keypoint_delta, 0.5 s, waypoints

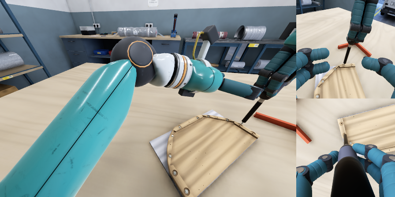R 314 124 218, 0 100 0, -95 0 -31, 19, tips 0 -17 145, 12 19 146, -12 18 145. L 199 110 209, 94 27 23, 27 -14 -95, 46, tips 0 32 131, 12 -31 132, -12 -31 132. Base. Head 12 36. Camera 297, 0 59 81, 100 0 0

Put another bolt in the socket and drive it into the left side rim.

R499503501486500494514500504t500528484i500473488m500480492 L547484475504504503489486534t500508509i500492508m500492508 B500500500 E500500
